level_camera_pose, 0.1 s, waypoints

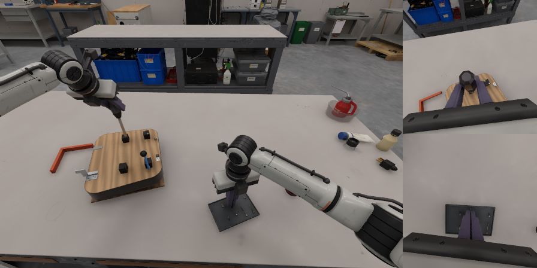R 101 580 309, 0 100 0, 96 0 28, 2. L -315 360 568, 2 80 60, 100 0 -4, 31. Base. Camera 596, 0 66 76, 100 0 0
R525645327500600500596500528002 L421590392502580560600500496031 B500500500

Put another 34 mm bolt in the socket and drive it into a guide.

R525645327500600500596500529000 L421590392502580560600500497021
